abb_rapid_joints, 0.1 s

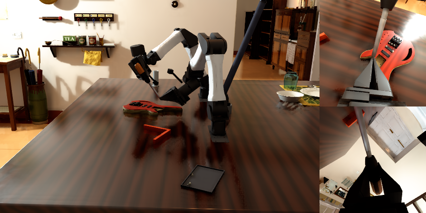R joints 27 22 104 -24 19 23, 392 52 951, -14 99 -7, -83 -8 56, 27. L joints 73 14 123 35 143 -103, 311 37 844, 79 16 -60, 16 -99 -4, 2. Camera 263 1599 1262, 4 -96 -28, -100 -4 1
T_ROB_R: MoveAbsJ [26.5,22.0,104.0,-24.2,18.8,22.6], vmax, fine, tool0;
T_ROB_R: g_MoveTo 27.3;
T_ROB_L: MoveAbsJ [72.7,13.9,122.7,35.2,142.8,-103.0], vmax, fine, tool0;
T_ROB_L: g_MoveTo 1.7;

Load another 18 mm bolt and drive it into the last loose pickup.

T_ROB_R: g_MoveTo 16.9;
T_ROB_L: g_MoveTo 0.0;
